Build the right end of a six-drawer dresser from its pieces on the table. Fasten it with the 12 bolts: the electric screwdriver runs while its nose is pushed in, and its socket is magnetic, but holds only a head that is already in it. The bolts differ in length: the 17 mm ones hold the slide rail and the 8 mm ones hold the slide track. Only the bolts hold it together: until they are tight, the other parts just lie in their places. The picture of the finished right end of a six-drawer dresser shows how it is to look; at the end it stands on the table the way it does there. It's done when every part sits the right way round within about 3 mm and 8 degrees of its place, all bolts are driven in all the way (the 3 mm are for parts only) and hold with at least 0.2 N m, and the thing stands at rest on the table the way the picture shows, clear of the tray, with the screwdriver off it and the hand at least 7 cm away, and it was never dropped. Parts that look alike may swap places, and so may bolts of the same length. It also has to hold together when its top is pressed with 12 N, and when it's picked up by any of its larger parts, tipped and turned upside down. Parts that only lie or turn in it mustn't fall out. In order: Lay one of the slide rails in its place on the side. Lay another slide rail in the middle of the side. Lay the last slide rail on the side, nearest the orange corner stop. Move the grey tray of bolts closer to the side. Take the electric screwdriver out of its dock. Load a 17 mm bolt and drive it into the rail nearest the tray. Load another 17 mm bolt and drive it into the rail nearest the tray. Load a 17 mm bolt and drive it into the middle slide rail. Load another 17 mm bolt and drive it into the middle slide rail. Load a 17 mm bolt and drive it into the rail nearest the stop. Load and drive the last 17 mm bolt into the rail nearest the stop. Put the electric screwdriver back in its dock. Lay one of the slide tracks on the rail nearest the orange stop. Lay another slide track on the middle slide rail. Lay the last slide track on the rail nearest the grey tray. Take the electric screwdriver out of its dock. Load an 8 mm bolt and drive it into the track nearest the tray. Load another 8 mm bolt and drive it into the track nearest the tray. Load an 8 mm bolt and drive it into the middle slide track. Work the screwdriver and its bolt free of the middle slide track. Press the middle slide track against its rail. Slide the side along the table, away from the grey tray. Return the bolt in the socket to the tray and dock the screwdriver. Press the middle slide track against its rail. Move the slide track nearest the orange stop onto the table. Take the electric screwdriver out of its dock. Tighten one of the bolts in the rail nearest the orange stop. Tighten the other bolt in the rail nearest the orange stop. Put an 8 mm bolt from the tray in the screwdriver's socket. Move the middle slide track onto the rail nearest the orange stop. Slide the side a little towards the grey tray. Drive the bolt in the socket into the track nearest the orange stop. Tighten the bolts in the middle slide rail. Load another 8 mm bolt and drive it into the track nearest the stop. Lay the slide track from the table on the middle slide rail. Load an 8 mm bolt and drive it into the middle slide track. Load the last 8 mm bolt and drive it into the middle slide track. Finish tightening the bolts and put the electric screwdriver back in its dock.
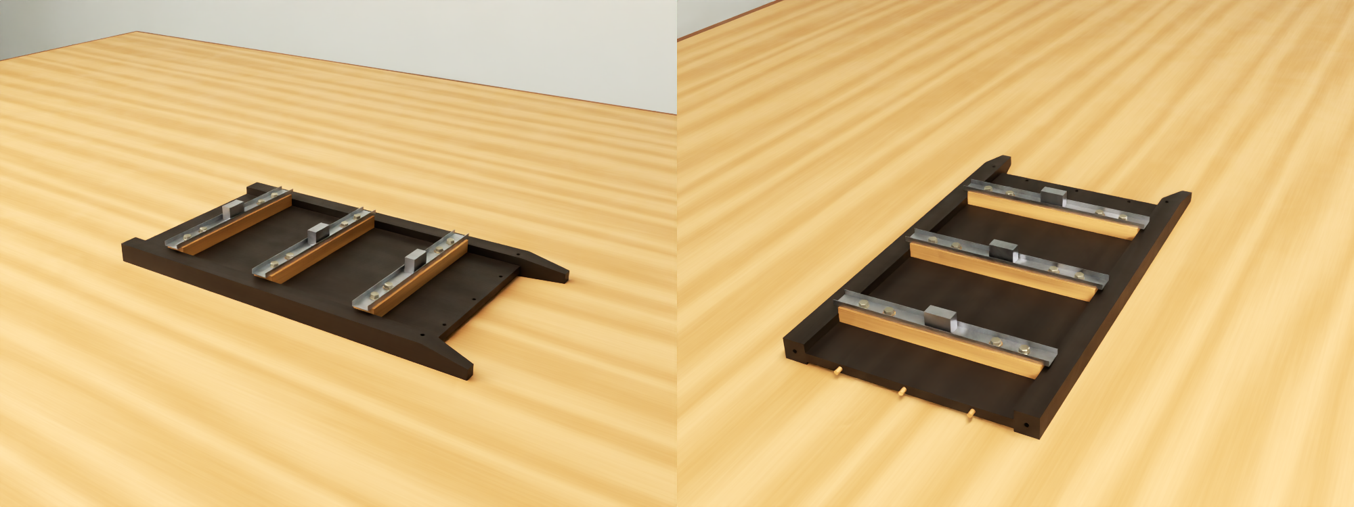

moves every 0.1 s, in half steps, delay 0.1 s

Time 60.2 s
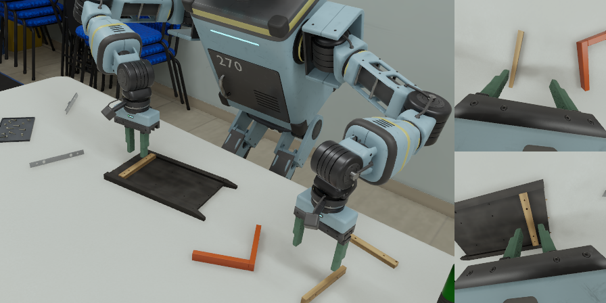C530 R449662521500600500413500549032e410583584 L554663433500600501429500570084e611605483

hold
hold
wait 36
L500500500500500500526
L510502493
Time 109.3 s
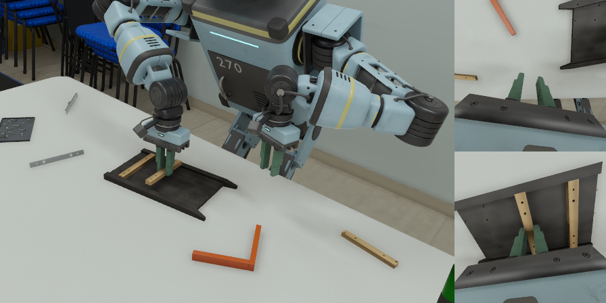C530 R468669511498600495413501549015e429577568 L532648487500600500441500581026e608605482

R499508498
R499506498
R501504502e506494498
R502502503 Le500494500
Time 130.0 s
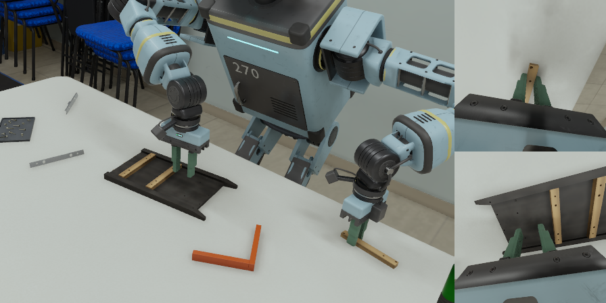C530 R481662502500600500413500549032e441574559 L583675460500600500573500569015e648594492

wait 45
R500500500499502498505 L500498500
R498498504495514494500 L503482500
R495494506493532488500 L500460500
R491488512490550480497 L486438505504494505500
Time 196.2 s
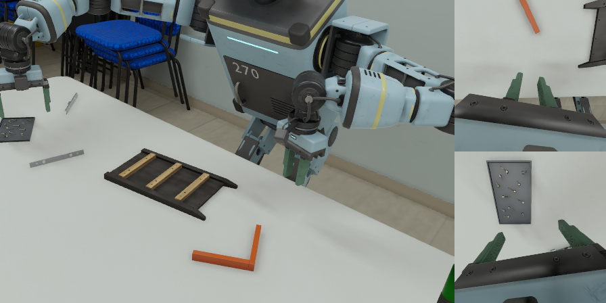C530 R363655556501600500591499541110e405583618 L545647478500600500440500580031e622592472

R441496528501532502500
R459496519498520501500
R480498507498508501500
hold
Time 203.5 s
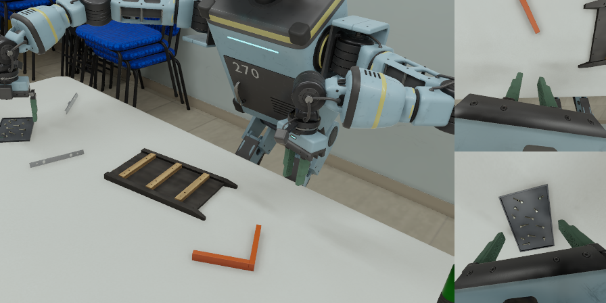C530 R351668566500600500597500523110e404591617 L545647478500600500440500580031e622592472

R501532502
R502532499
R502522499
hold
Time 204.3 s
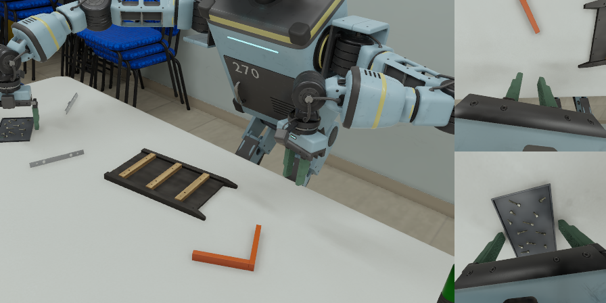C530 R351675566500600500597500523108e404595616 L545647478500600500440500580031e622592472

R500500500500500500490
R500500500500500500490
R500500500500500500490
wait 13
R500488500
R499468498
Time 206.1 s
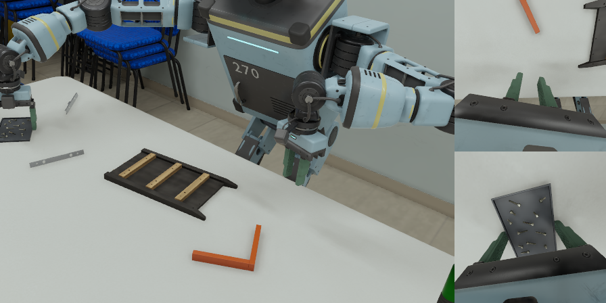C530 R351675566500600500597500523096e404595616 L545647478500600500440500580031e622592472

R498444497
R502424499
R517428499500506500500
R542444496500512500500
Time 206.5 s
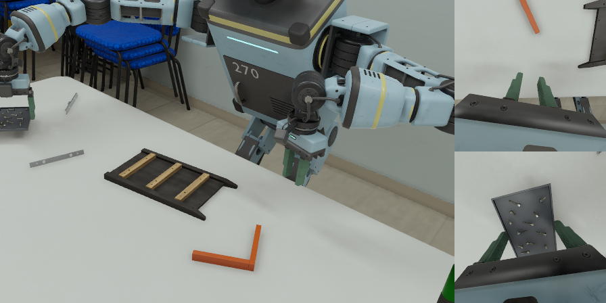C530 R351664566500600500597500523096e404590618 L545647478500600500440500580031e622592472

R562466493500518500500
R576484487499522498500
R583494487499526498500
R585492490500526500500
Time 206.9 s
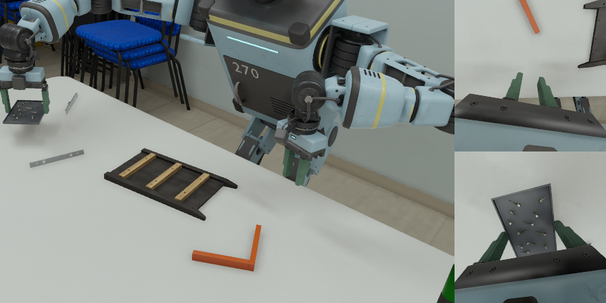C530 R365659564501600500600499508096e404584626 L545647478500600500440500580031e622592472

R585488493500526500500
R587492492500524500500
R587494491499526498500
R586490490499526498500
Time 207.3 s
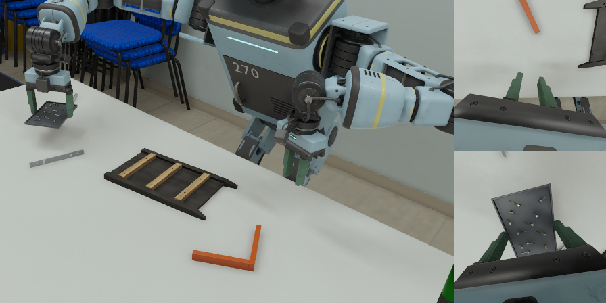C530 R383659562500600501599500489096e405582633 L545647478500600500440500580031e622592472

R586490490500526500500
R586490490500524500500e498506501
R584490488499524498500 Le500502500
R584492488500526497500e500496487
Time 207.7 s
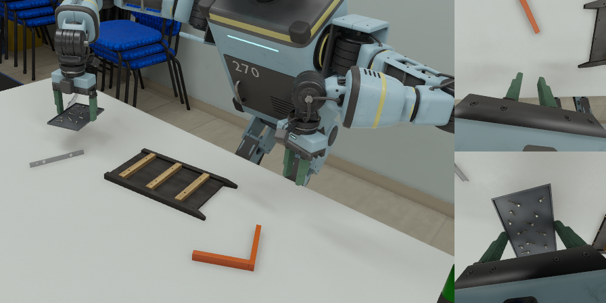C530 R401657560500600500595500470096e405582634 L545646478500600500440500580031e622592472

R587494489502526499500
R589488485500526500500
R589494487500526500500
R584498488500524500500
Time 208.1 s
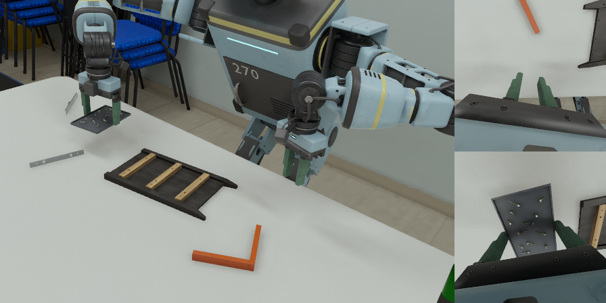C530 R420657557500600501587500451096e405581631 L545647478500600500440500580031e622593472

R576498487500522500500e501488459
R564496489500520500500
R542494493499512498500
R519498498
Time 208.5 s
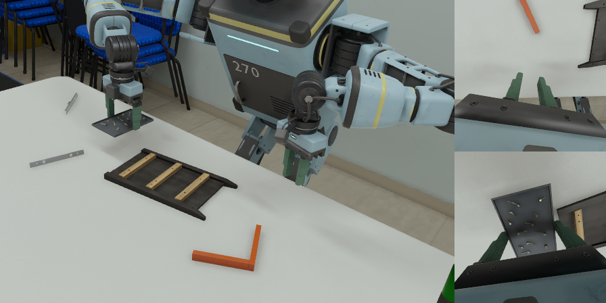C530 R435658555500600500579501438096e405579622 L545647478500600500440500580031e622592472

R502494499500502500500
R500494500
hold
hold
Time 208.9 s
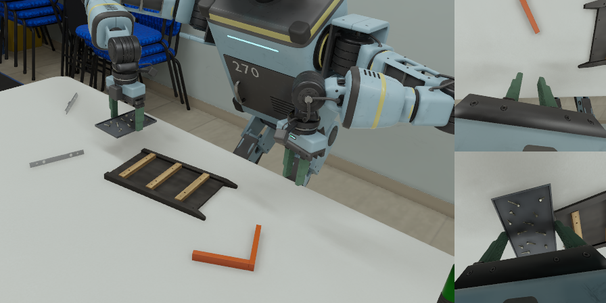C530 R436658555500600501578500437096e405579621 L545647478500600500440500580031e622592472

hold
B500499500
B500495500
L500500500 B500489500
B500481500
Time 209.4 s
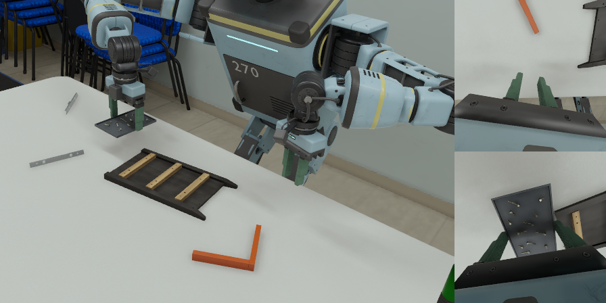C530 R435658555500600501578501437096e404579621 L545647478500600500440499580031e622592473

B500474500
B500470500
B500468500
R500494500 B501468500
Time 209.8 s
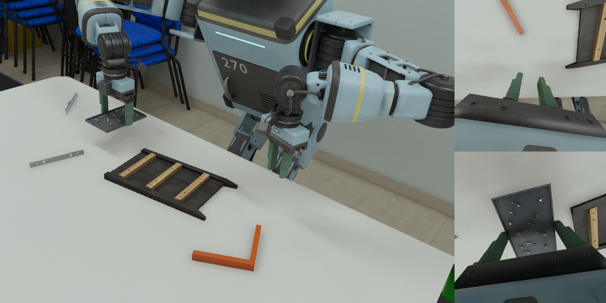C530 R426658563500600501578500437096e396579628 L535647485500600500440500580031e614592479

B501469500
B500472500
B500477500
B500484500
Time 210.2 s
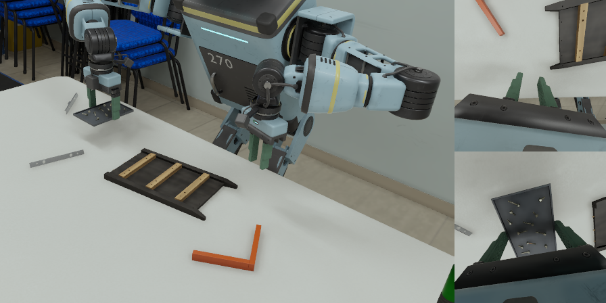C530 R416658571500600501578500437096e386579636 L525647493500600500440500580031e603592487

B500493500
hold
hold
hold
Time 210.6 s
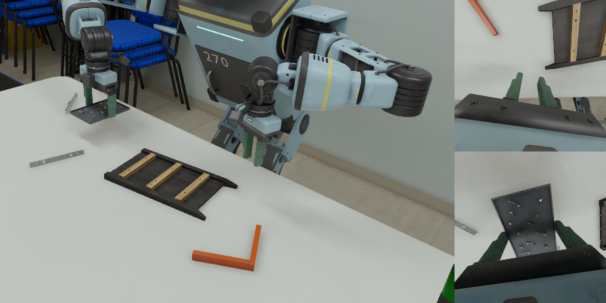C530 R414658572500600501578500437096e382579639 L523647495500600500440500580031e600592490

hold
hold
hold
hold
hold
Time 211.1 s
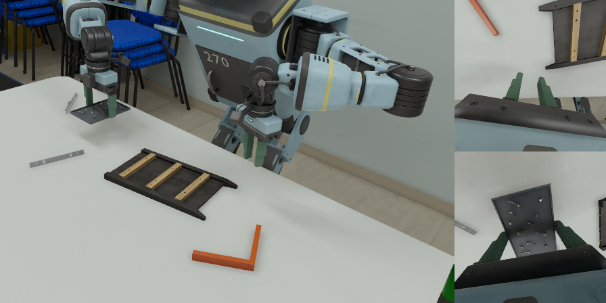C530 R414658572500600501578500437096e383579638 L523647495500600500440500580031e600592490

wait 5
R501498502
R503516500
R504536502
R504548502
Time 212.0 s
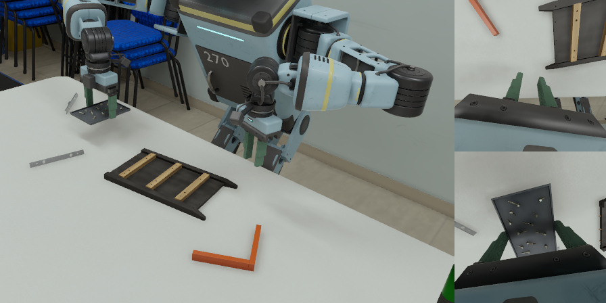C530 R414660572500600500578500437096e383580638 L523647495500600500440500580031e600592490

R504550502
R503540500
R499530498
R499520498e500506490
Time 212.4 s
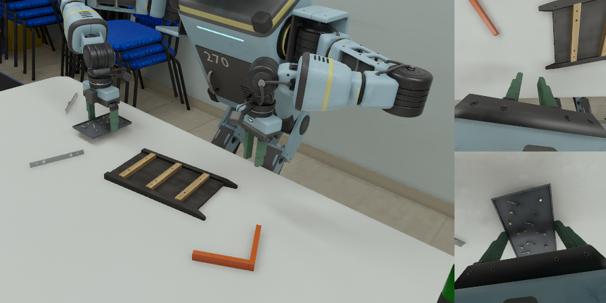C530 R415671572500600501578500437096e382586635 L523647495500600500440500580031e600592490

R502512499 Le500500500
hold
R499494498
hold
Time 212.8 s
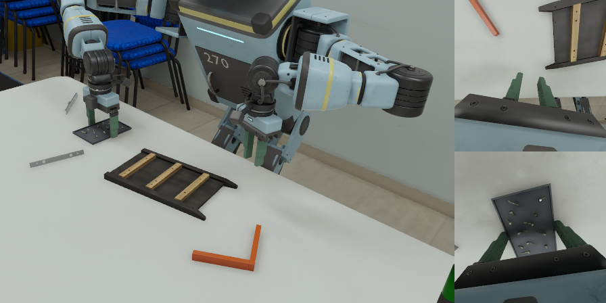C530 R414674572500600500578500437096e382586633 L523646495500600500440500580031e600592490

R500494500
hold
hold
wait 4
R500500500500500500514
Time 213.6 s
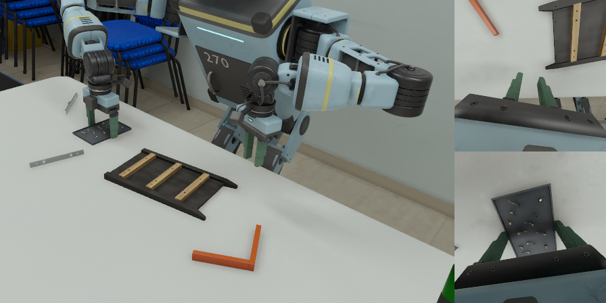C530 R414675572500600501578500437096e382586633 L523647495500600500440500580031e600592490

hold
hold
hold
R501494502
R500474503
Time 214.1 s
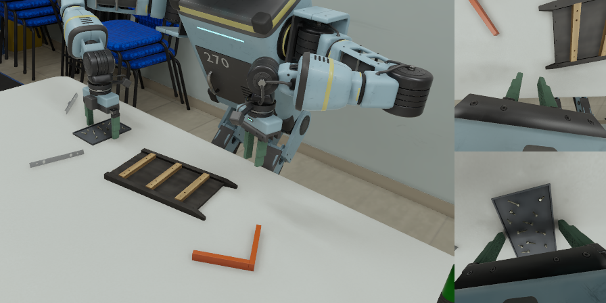C530 R414675572500600500578500437110e382586633 L523647495500600500440500580031e600592490

R497450500
R493428488
R490420480
R488434481
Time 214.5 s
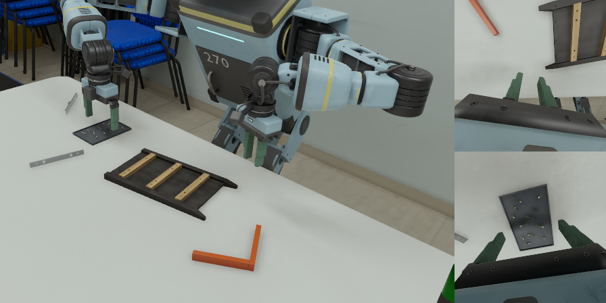C530 R414665571500600500578500437110e382582636 L523647495500600500440500580031e600592490

R490456487
R495480494
R499496498
hold
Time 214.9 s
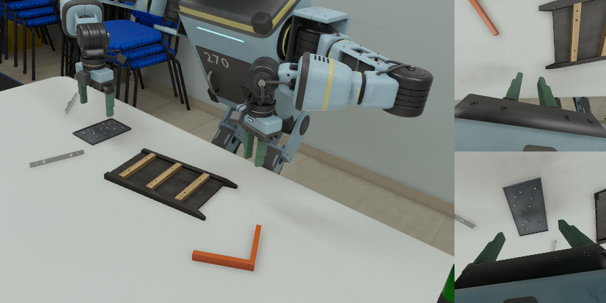C530 R412655568500600500578500437110e383578637 L523647495500600500440500580031e600592490

hold
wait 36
B500502500
B500505500
B500508500
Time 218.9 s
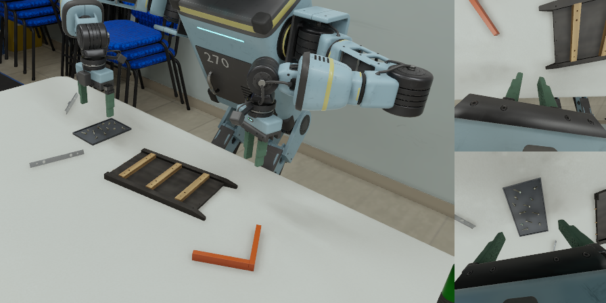C530 R412655568500600500578500437110e383578636 L523647495500600500440500580031e600592489

B500511500
B500514500
B500516500
B500518500
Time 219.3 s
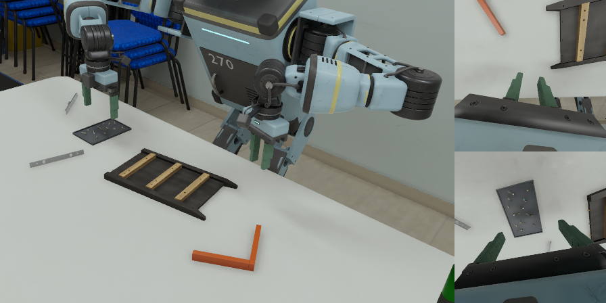C530 R416655565500600500578500437110e387578633 L527647492500600500440500580031e604592487

B500520500
B500523500
B500525500
B500527500
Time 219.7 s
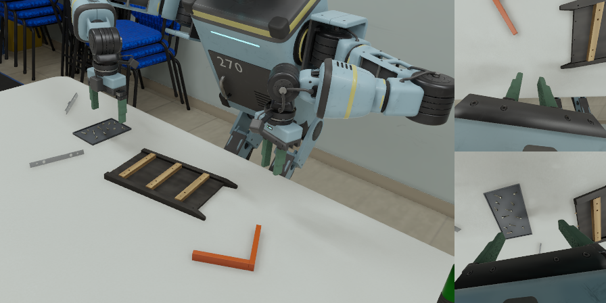C530 R423655559500600500578500437110e393578628 L534647486500600500440500580031e610592481

B500528501
B500530501
B500532500
B500535500
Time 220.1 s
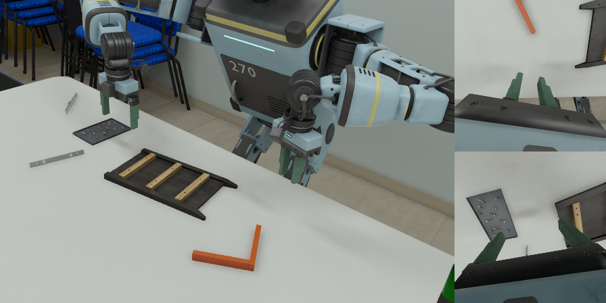C530 R433655551500600500578500437110e403578620 L544647478500600500440500580031e620592474

B500536500
B500537500
B500537500
B500538500
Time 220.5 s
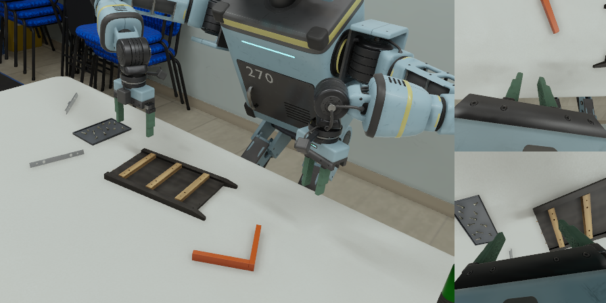C530 R445655542500600501578500437110e415578611 L557647468500600500440500580031e632592464

B500539500
B500540500
B500541501
B500541501
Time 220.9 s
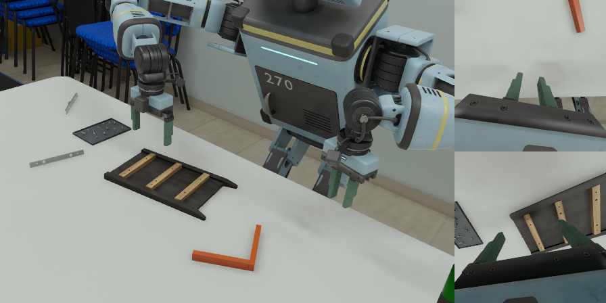C530 R459655531500600501578500437110e428578600 L570647458500600500440500580031e645592454

B500540500
B500540500
B500540500
B500539500
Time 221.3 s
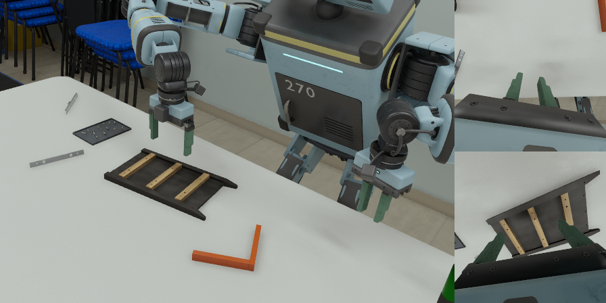C530 R472655520500600501578500437110e442578589 L584647447500600500440500580031e659592443

B501538500
B501537500
B500537500
B500536501
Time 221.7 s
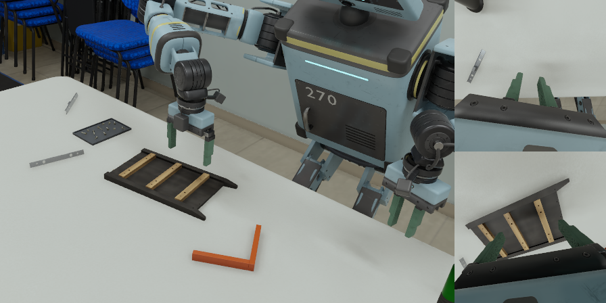C530 R485655509500600501578500437110e455578579 L597647437500600500440500580031e672592432

B500534501
B500532500
B500531500
B500529500
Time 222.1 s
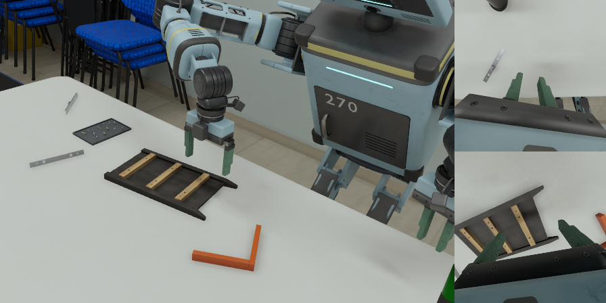C530 R497655500500600501578500437110e466578569 L608647428500600500440500580031e684592423

B500527500
B500525500
B500523500
B500521500
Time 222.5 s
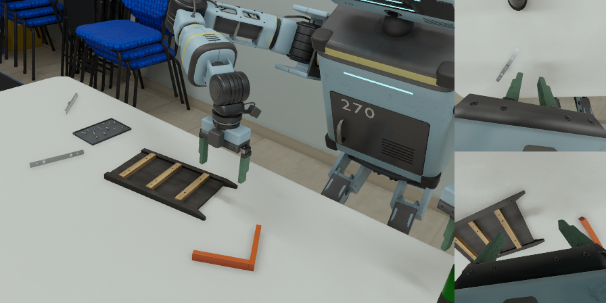C530 R506655493500600501578500438110e476578562 L617647420500600500440500580031e693592416

B500518500
B500516500
B500513500
B500511500
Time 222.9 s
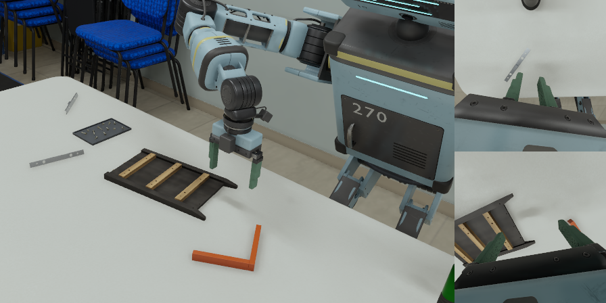C530 R512655488500600501578500438110e482578557 L623647416500600500440500580031e700592411

B500508500
B500506500
hold
hold
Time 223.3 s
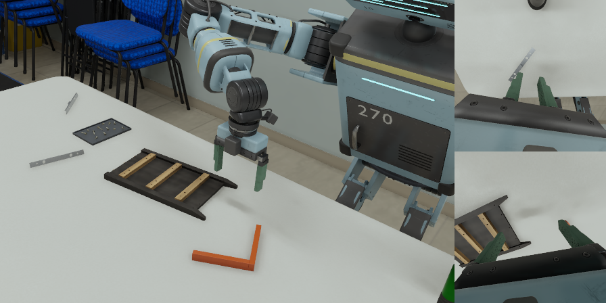C530 R514655486500600501578500438110e485578554 L626647414500600500440500580031e703592409

hold
hold
hold
hold
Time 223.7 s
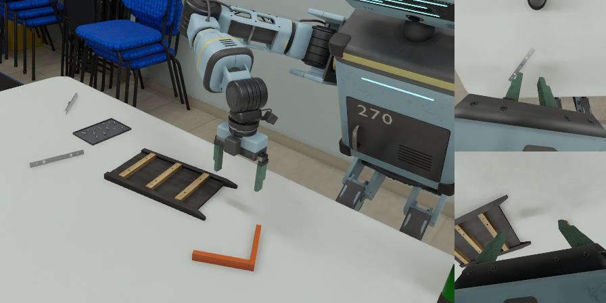C530 R514655487500600501578500438110e485578554 L626647414500600500440500580031e703592409

hold
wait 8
L499490498500500500539
L496472495500502500500
L493450490500504500500
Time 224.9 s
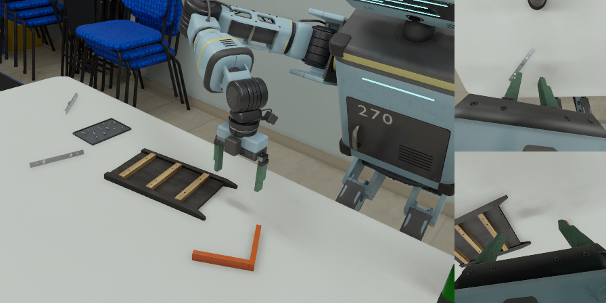C530 R514655487500600501578500438110e485578554 L626646414500600500440500580041e703592408

L490430487500506500500
L485418484500508500500
L480412480499508498500
L471418469499508498500e460464487
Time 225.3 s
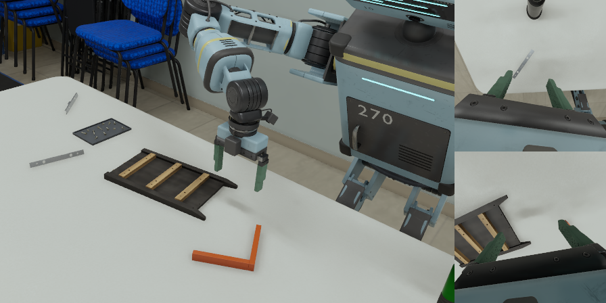C530 R514655487500600501578500438110e485578554 L624632411499600500444499583070e700588407

L461428455500506500500
L445450441500504500500
L433476435
L430492435
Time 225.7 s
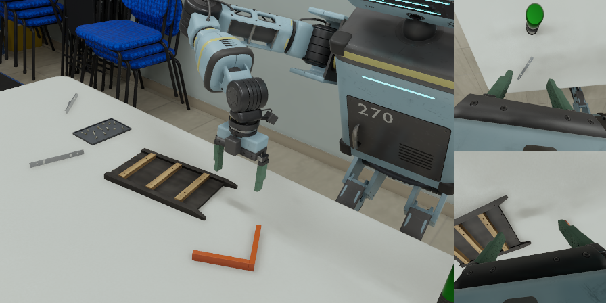C530 R514655487500600501578500438110e485578554 L615617402500600500447500585070e690582404

L432500436e429490489
L442504444
L456502455
L474500472
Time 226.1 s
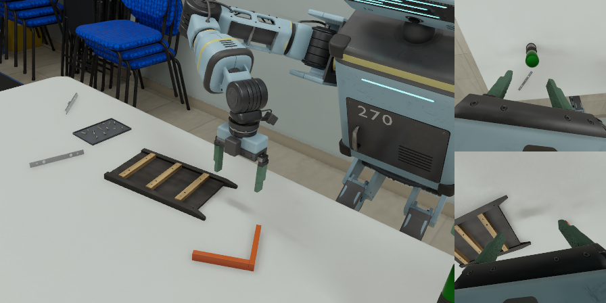C530 R514655487500600501578500438110e485579554 L601616389501600501448500585070e674580401

hold
hold
hold
hold
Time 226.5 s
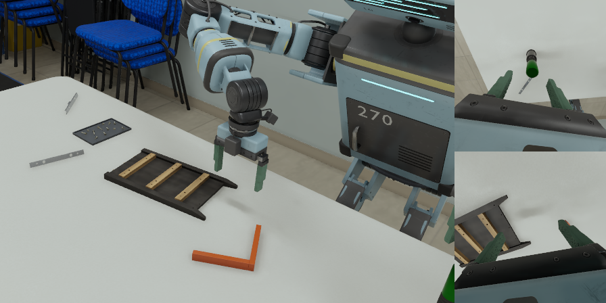C530 R514655487500600501578500438110e485579555 L598616385500600500448500585070e671580401

L499502498500502500500
hold
L500500500500500500500
hold
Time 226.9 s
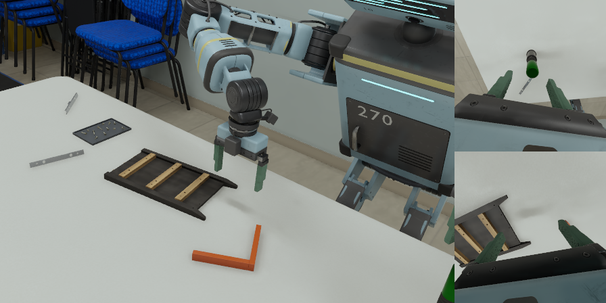C530 R514655487500600501578500438110e485579555 L598616385500600500448500585070e671580401

hold
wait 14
L497510502500500500486
L492526506
L492548506
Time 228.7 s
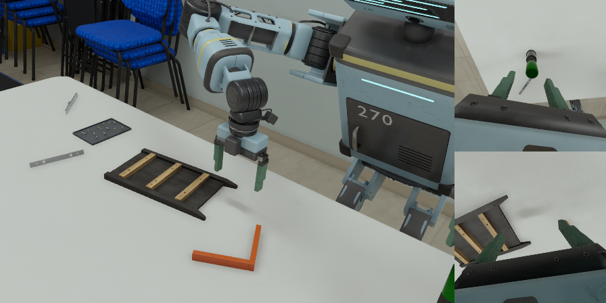C530 R514655487500600501578500438110e485579555 L597618385500600500448500585056e671580401

L498568504
L504576502e512526499
Re500496500 L503570500
L499558498e504520499
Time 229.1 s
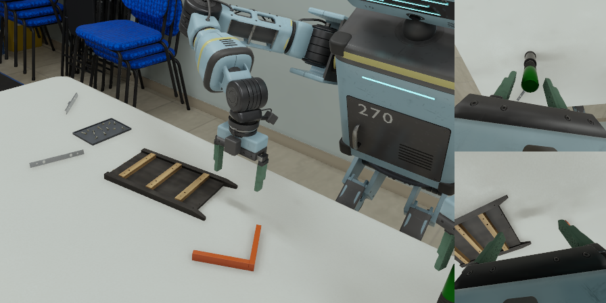C530 R514654486500600500578500438110e485578554 L597631386500600500448500585056e672586400

L500554500
L498526497498500501460
L500518500500500500460
L499502498500500500460
